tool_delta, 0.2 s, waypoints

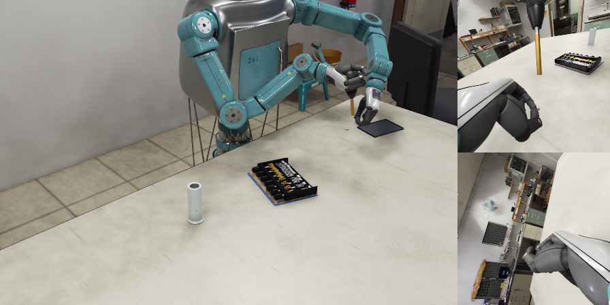R 430 507 1424, 95 -28 -13, -1 41 -91, 0, tips 36 63 103, 20 34 72, 5 33 71. L 447 741 1553, -44 90 -6, -13 0 99, 0, tips 18 -41 105, 19 -53 107, 6 -45 63. Base. Camera 823, 0 48 88, 100 0 0

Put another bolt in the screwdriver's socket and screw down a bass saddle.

R501500500500500500500t498503499i502510484m500510485 L506496500504514488500t501493495i501506496m500500500
